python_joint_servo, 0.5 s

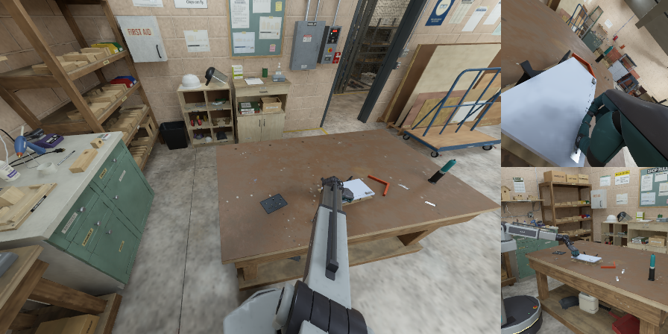R joints 37 75 148 -45 -56 69, 541 -500 41, -8 -14 -99, 5 -99 13, 0, tips 19 41 103, 21 53 102, 7 32 73, -8 29 65, -17 31 58. Torso joints 645. Base. Camera 36 155 872, 73 -13 -67, -18 -98 0
arm.servo_j([0.638, 1.315, 0.148, -0.789, -0.980, 1.197])
arm.gripper.move(0.000)
arm.move_thumb(0.019, 0.041, 0.103)
arm.move_index(0.021, 0.053, 0.102)
arm.move_middle(0.007, 0.032, 0.073)
arm.move_ring(-0.008, 0.029, 0.065)
arm.move_little(-0.017, 0.031, 0.058)
torso.move(0.645)
base.move(0.000, 0.000, 0.000)

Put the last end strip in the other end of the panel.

arm.servo_j([0.640, 1.313, 0.150, -0.791, -0.977, 1.198])
arm.move_thumb(0.019, 0.043, 0.102)
arm.move_index(0.021, 0.049, 0.100)
arm.move_ring(-0.008, 0.030, 0.065)
arm.move_little(-0.017, 0.031, 0.059)
